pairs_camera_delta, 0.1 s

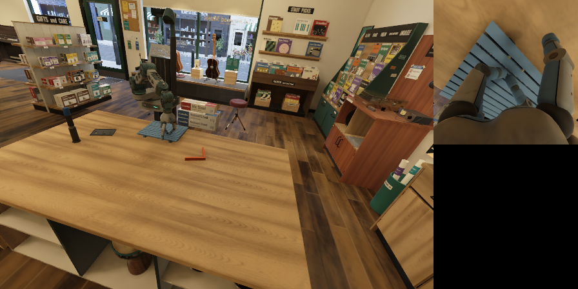R -357 -89 1339, -10 85 51, -97 -20 14, 2, tips 0 -10 156, 97 0 156, 0 11 156, -98 0 156. Base. Camera 695, 10 -85 -51

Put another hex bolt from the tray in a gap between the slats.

position x=-1 y=+6 z=+1 rotation rx=-0.2 ry=+0.0 rz=+0.0 grip=-2 thumb thumb_x=+0 thumb_y=+6 thumb_z=-3 index index_x=+0 index_y=+0 index_z=+0 middle middle_x=+0 middle_y=-11 middle_z=-6 ring ring_x=+0 ring_y=+0 ring_z=+0
